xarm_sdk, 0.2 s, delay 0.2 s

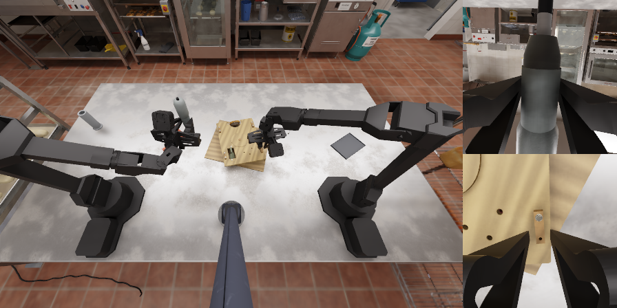R 279 -139 825, 1 0 -100, 20 -98 0, 19. L 285 157 1003, 97 -17 -16, 17 99 -1, 29. Head 0 60. Camera -93 0 1412, 50 0 -87, 0 -100 0
right.set_servo_cartesian([279.0, -139.5, 824.7, 179.9, -0.4, 11.6])
right.set_gripper_position(251)
left.set_servo_cartesian([284.8, 156.9, 1003.3, -175.9, 81.0, 174.3])
left.set_gripper_position(376)
head.move(0.0, 59.9)

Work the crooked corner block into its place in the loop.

right.set_servo_cartesian([279.5, -138.7, 827.9, 180.0, -0.5, 11.6])
left.set_servo_cartesian([284.8, 157.0, 1003.4, -176.6, 81.0, 173.6])
left.set_gripper_position(247)
